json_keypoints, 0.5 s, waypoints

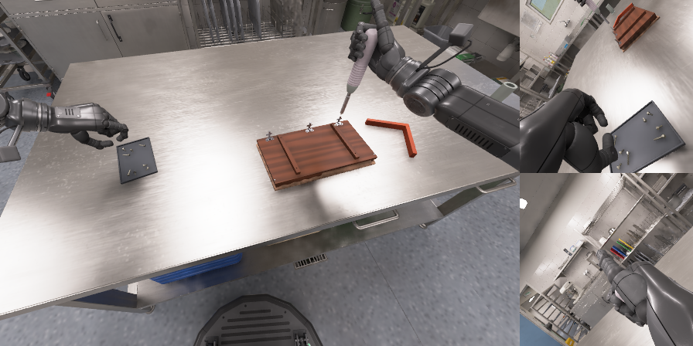R 673 -228 283, 32 94 9, 93 -33 15, 0, tips 66 95 80, 22 40 75, 5 37 71, -11 32 67, -28 42 73. L 567 337 80, 24 -15 -96, -35 91 -23, 3, tips 18 -34 107, 18 -60 108, 6 -43 74, -10 -40 66, -21 -39 60. Base. Camera 157 -5 490, 58 -4 -81, -6 -100 1
{"right": {"points": [633.9, -341.3, 272.8, 663.4, -224.9, 281.8, 682.0, -231.5, 284.7], "thumb": [66.5, 94.6, 79.6], "index": [21.8, 40.3, 74.5], "middle": [4.7, 36.5, 71.2], "ring": [-11.1, 32.3, 67.0], "little": [-28.3, 41.7, 73.0]}, "left": {"points": [538.5, 355.1, 194.9, 563.0, 347.8, 77.1, 571.0, 326.9, 82.2], "thumb": [17.7, -33.9, 106.7], "index": [18.3, -60.5, 108.1], "middle": [6.2, -43.3, 74.2], "ring": [-10.1, -40.3, 66.2], "little": [-21.1, -38.8, 59.7]}, "base": [0.0, 0.0, 0.000]}

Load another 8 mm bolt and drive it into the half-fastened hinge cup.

{"right": {"points": [632.8, -344.0, 247.6, 664.3, -228.1, 256.1, 682.8, -235.1, 259.0], "thumb": [63.8, 95.8, 79.9], "index": [22.0, 41.1, 69.5], "middle": [4.7, 39.3, 65.2], "ring": [-11.1, 34.3, 61.0], "little": [-28.4, 41.8, 70.4]}, "left": {"points": [585.5, 368.1, 183.4, 588.4, 370.9, 63.0, 603.5, 353.7, 65.1], "thumb": [17.7, -34.0, 106.7], "index": [18.8, -59.8, 107.8], "middle": [6.2, -43.4, 74.5], "ring": [-10.1, -40.3, 66.4], "little": [-20.9, -38.8, 59.7]}, "base": [0.0, -0.1, 0.000]}
